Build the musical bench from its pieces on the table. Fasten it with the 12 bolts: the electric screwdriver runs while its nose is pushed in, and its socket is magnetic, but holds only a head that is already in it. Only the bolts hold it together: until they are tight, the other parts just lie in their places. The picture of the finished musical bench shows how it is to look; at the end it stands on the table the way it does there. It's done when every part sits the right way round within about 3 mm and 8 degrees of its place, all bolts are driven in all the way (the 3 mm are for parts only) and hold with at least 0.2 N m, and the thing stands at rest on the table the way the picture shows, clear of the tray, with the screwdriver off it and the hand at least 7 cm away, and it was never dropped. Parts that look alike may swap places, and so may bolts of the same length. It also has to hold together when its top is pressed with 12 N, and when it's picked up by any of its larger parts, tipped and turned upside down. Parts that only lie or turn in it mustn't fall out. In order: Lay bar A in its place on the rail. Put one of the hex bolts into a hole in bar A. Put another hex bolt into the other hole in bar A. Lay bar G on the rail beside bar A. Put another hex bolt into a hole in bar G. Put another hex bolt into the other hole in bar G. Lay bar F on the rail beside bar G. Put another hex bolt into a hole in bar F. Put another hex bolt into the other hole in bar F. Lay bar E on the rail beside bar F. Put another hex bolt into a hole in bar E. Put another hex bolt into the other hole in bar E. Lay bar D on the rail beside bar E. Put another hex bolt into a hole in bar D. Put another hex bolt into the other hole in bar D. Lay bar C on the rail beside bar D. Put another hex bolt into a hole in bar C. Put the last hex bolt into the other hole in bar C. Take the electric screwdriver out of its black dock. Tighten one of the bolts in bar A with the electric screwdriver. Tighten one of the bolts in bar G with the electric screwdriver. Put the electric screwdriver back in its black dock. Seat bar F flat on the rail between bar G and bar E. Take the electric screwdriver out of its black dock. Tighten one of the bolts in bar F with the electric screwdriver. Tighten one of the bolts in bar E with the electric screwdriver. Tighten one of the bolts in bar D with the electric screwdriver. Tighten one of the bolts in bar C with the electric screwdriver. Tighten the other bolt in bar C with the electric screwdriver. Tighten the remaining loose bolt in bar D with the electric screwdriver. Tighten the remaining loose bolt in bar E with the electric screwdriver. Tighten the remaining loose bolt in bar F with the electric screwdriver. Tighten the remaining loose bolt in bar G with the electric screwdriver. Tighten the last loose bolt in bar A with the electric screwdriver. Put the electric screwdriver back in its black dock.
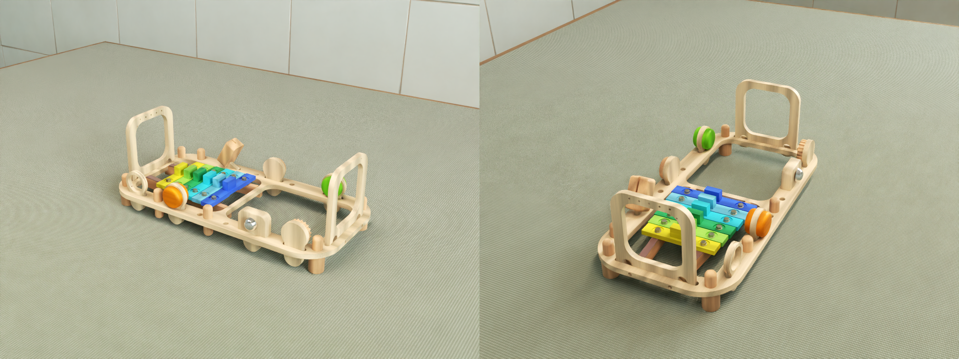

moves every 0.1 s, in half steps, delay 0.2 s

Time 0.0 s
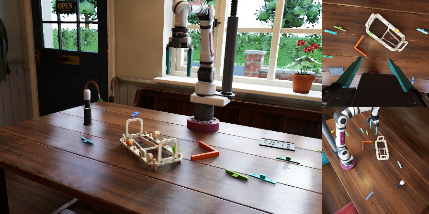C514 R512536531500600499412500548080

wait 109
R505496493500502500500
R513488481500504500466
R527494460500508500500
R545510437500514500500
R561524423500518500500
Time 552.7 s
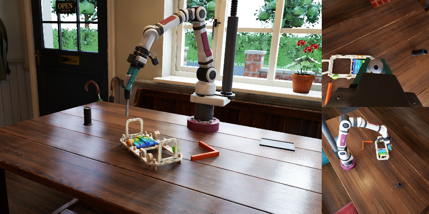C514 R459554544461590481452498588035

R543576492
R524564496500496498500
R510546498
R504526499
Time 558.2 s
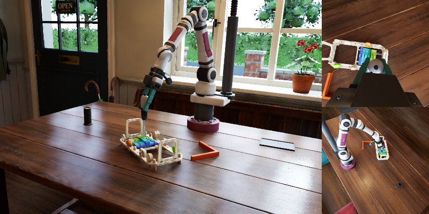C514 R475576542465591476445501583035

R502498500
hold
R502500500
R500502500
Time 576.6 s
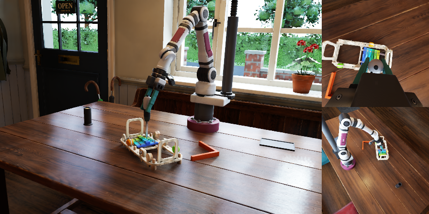C514 R478576539465590475445501583035

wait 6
R500504500
R500502500
R500500502
hold
hold
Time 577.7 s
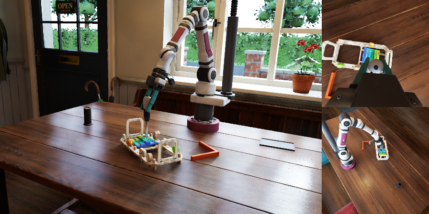C514 R478575539465590476445501583035

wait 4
R500504500
R500506500
R500508500
hold
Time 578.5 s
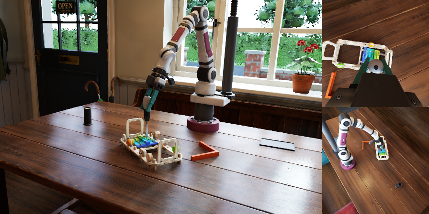C514 R478575539465591476445501583035

hold
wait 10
R501506504
R501506506
R501504506
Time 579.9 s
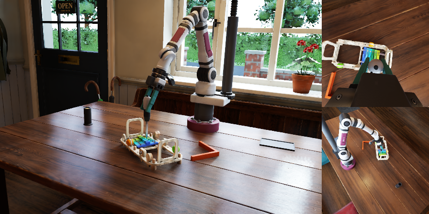C514 R478576539465590475445501583035

hold
R500506502
R500506500
R500506498
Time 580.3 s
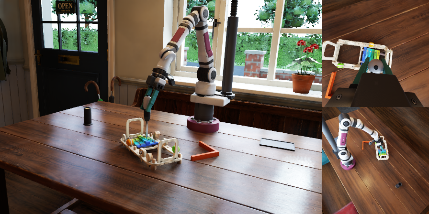C514 R478576539465590474445502583035

hold
hold
hold
hold
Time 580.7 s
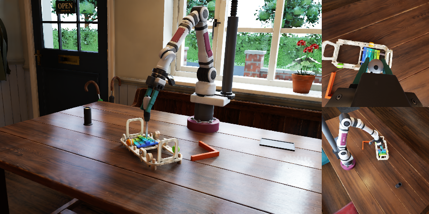C514 R478576539465590476445501583035

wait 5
R500502502
R500500502
R500500502
R501502504
hold
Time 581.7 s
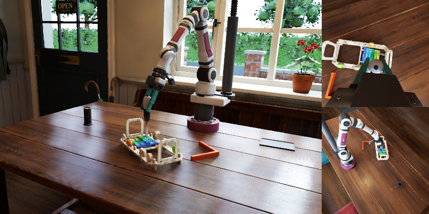C514 R478575539465590475445501583035

hold
hold
R502500498
R500502498
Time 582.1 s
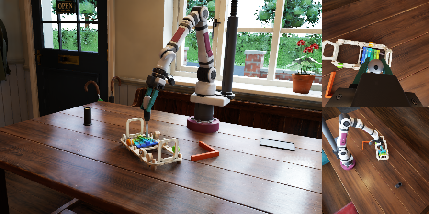C514 R478576540465591476445501583035

R500504498
hold
R500504500
hold
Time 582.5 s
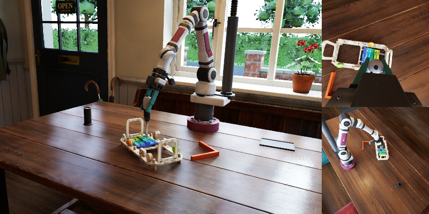C514 R478576539465591476445501583035

hold
hold
hold
hold
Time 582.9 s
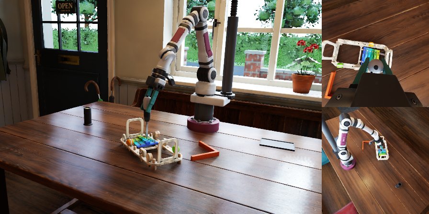C514 R478576539465591476445501583035

hold
hold
hold
hold
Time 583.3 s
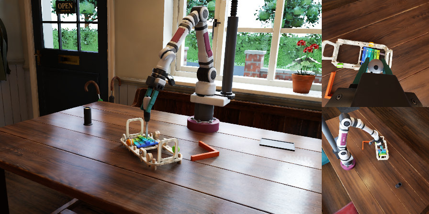C514 R478576539465591476445501583035

hold
R500504500
hold
R500506500
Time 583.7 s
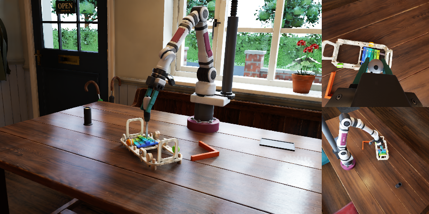C514 R478576539465591476445501583035

hold
hold
hold
R500506500
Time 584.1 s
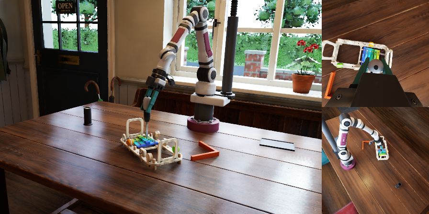C514 R478576539465591476445501583035

hold
hold
hold
R500506500
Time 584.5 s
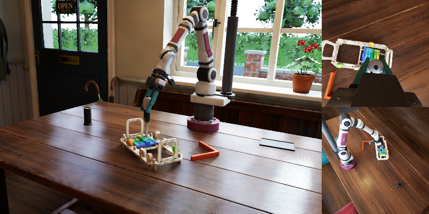C514 R478576539465591476445501583035

hold
R500506500
hold
hold
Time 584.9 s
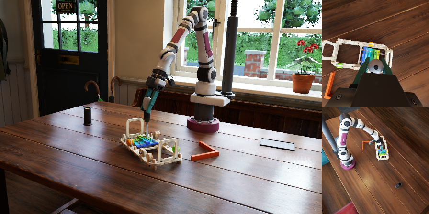C514 R478577539465591476445501583035

hold
hold
hold
hold
